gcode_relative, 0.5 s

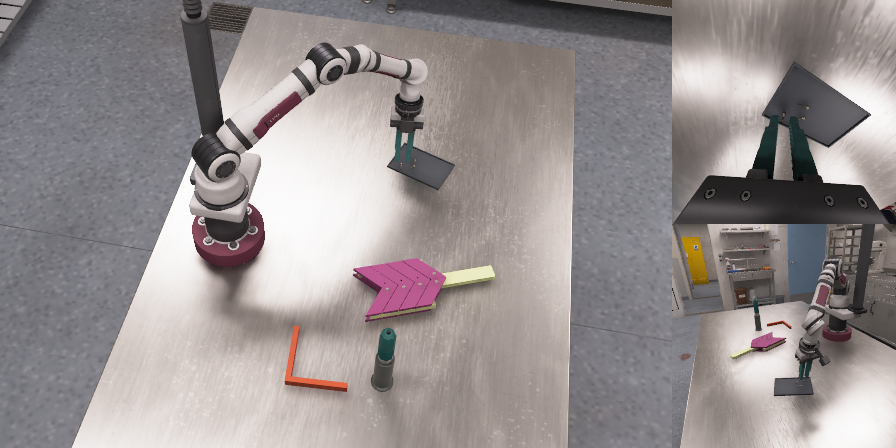R 371 311 35, 1 -22 -97, 99 11 -1, 15. Camera 445 -1022 1514, -11 59 -80, 98 19 1

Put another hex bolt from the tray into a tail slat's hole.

G91 G1 X-0.2 Y1.3 Z-1.2 A0.4 B-0.1 C-0.4 S15.2
